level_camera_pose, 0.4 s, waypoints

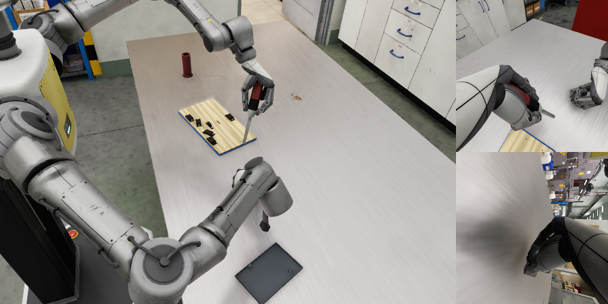R 79 776 701, 34 67 66, -89 0 46, 0, tips 19 45 123, 20 56 123, 7 48 70, -11 45 62. L 77 601 858, -26 89 -36, -96 -22 15, 19, tips 15 -31 134, 25 -66 134, 7 -66 135, -11 -47 60. Base. Camera 794, 0 67 74, 100 0 0
R520694425534567566411500546000t500500500i500500500m500500500r500500500 L519650465474589464404478515019t500500500i500500500m500500500r500500500 B500500500

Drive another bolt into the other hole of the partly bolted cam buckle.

R520696425534567566411500546000t499504498i500497497 L530655454473580447404473508005t494470488i498515494m500513494 B500499500
